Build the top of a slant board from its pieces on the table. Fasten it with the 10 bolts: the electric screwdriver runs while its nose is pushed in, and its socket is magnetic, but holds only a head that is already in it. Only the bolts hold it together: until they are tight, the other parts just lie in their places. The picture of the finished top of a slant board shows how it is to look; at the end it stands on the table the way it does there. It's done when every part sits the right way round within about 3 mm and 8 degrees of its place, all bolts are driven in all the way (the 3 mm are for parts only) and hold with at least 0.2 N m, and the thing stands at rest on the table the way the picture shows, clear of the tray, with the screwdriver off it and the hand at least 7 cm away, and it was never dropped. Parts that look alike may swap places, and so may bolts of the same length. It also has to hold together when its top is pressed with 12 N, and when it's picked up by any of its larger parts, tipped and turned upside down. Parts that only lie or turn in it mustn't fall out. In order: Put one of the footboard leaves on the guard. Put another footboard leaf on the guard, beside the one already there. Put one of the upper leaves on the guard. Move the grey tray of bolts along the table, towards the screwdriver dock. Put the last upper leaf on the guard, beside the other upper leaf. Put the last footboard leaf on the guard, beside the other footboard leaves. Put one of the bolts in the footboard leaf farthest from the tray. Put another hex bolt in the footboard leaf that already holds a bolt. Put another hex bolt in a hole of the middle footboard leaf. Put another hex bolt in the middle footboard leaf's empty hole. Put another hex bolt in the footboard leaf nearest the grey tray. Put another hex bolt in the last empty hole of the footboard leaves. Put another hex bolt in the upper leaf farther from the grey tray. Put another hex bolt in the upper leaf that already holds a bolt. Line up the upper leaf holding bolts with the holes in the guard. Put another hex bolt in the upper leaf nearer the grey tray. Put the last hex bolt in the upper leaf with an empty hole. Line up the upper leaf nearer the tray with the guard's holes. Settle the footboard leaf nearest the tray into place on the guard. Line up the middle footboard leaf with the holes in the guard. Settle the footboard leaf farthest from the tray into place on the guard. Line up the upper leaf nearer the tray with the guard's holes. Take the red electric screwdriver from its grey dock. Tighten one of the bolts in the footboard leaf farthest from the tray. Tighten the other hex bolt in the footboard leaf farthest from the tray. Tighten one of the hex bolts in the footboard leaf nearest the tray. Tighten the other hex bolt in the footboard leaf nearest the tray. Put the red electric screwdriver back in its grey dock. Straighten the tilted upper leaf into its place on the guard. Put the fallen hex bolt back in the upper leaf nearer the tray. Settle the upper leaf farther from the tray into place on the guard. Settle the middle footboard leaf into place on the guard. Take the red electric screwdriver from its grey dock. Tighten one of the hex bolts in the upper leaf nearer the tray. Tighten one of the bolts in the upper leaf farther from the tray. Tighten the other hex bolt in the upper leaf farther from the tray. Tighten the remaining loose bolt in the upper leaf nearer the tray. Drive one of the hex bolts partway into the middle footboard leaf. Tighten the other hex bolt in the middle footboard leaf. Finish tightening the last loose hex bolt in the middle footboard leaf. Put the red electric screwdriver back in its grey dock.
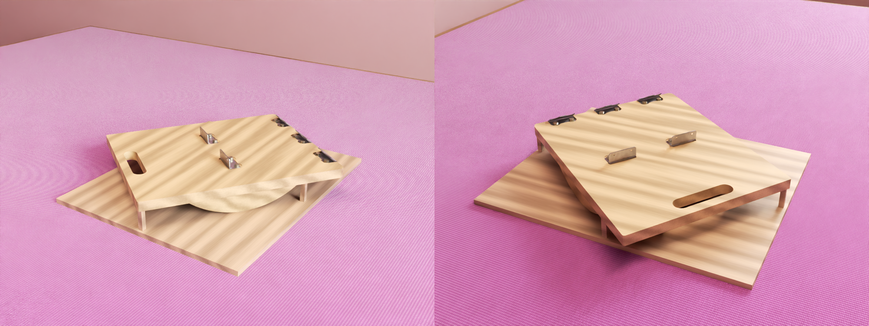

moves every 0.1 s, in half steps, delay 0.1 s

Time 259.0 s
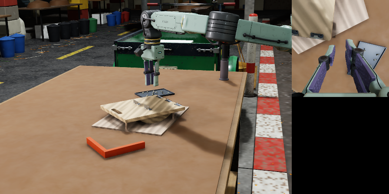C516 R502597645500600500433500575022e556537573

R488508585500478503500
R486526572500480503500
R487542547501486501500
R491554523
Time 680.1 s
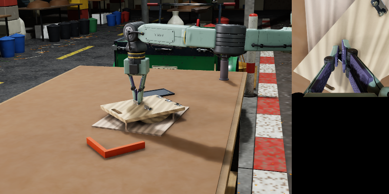C516 R488605612500600500597500475006e561545559

hold
hold
hold
hold
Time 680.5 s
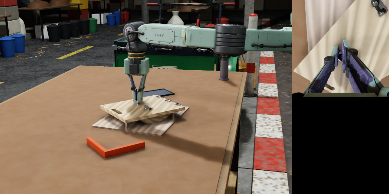C516 R488605612500600500597500475006e561545559

hold
hold
hold
hold
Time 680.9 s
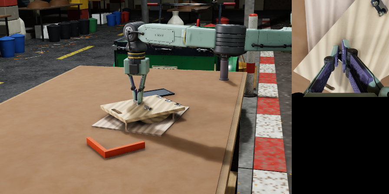C516 R488605612500600500597500475006e561545559

R500502500500500500514
R500502500500500500503
hold
hold
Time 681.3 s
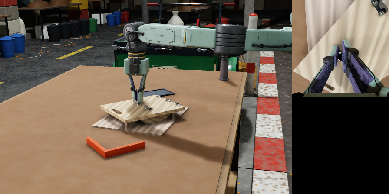C516 R488605612500600500597500475008e561545559

R500500500
R500498500
R501494501
R501488501
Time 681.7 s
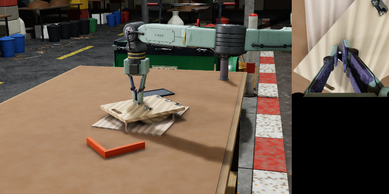C516 R488605612500600500597500475008e561545559

R500486500500500500522
R500484500
R499486501500500500540
R500486503500500500540
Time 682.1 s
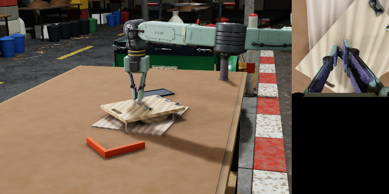C516 R488603612500600500597500475014e561543559

R499490501500500500535
R499492499
R500496497
hold
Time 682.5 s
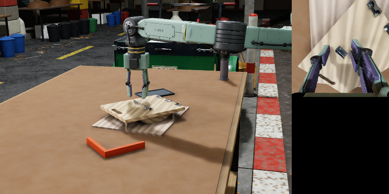C516 R487600612500600500597500475050e561542559

hold
hold
hold
hold
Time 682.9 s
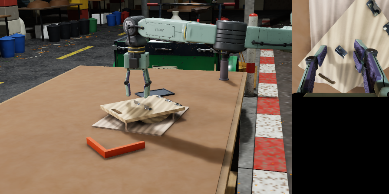C516 R488600612500600500597500475058e561542559

hold
hold
hold
hold
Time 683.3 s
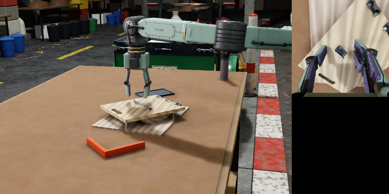C516 R488600612500600500597500475058e561542559

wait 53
R501492504500496500464
R504480510500486500500
R510476521500470500500
R516484537500448500500
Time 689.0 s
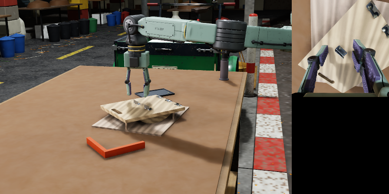C516 R488598613500600500598500479048e561541559

R519494548500434500500
R523500553500428500500
R523502550500426500500
R522502548500428500500
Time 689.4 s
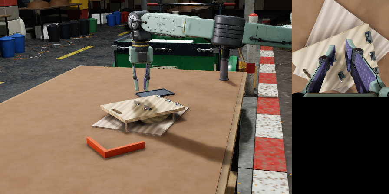C516 R492596622500600500597500522022e560539562

R519502548500426500500
R521502550500426500500
R522502548501426499500
R523500547501428499500
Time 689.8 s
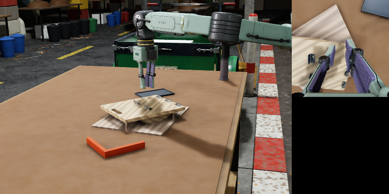C516 R496597632499600499573501569022e558536566

R523498547500428500500
R523498550500426500500
R525500548500428500500
R525500546500428500500
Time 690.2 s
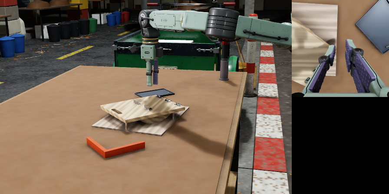C516 R501597643500600500528500596022e557534571

R526498547500426500500
R528496548500426500500
R529498547500428500500
R529500547500426500500
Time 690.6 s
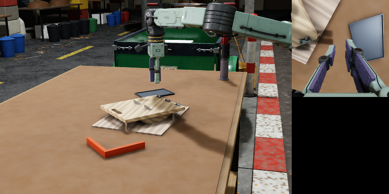C516 R507596652500600499476501597022e555531577

R526502547501428499500
R528502548503426500500
R530502548500426500500
R532500550500428500500
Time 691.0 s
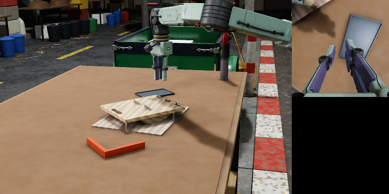C516 R513597662500600500430500571022e555528583

R529508547500432500500
R525520540500438500500
R517538528500454500500
R511554517500476500500
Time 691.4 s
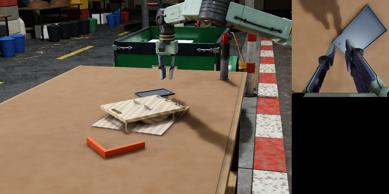C516 R519599672500600499404500529022e554525590

R504558507500490500500
R501550501
R499536499
hold
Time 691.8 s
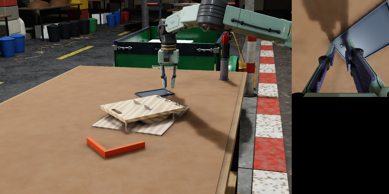C516 R520610674500600499402500518022e552529593

hold
hold
hold
hold
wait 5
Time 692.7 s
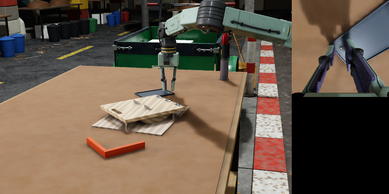C516 R520612674500600499402500518022e552530593

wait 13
R500500500500500500488
R499504499500498500500
R497508494500492500500
R497512494
R500514497
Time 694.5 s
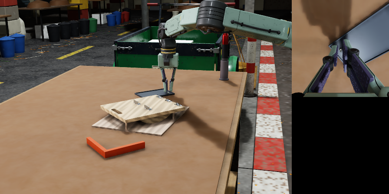C516 R520613674500600499401500515010e552530592

R500510500
R497504503
R494500503501498501500
R494502500
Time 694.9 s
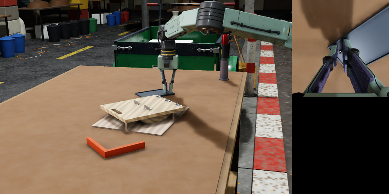C516 R519614674500600499401500514010e552531593

R496504499500500500500
R497506500
R500506500
hold
